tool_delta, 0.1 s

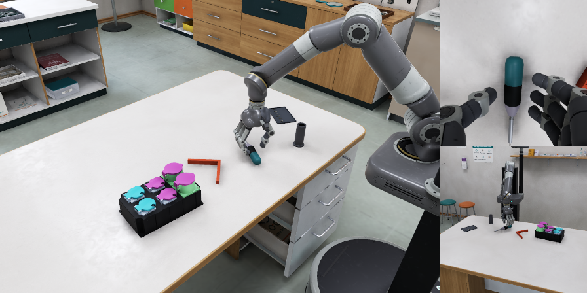R 143 846 1234, 0 100 0, -96 0 -27, 54, tips 0 -39 176, 30 37 178, 0 37 178, -30 37 178. Base. Camera 915, 1 57 82, 100 -1 0

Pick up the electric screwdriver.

R500500520500500500501t500500500i500501500m500500500r500500500
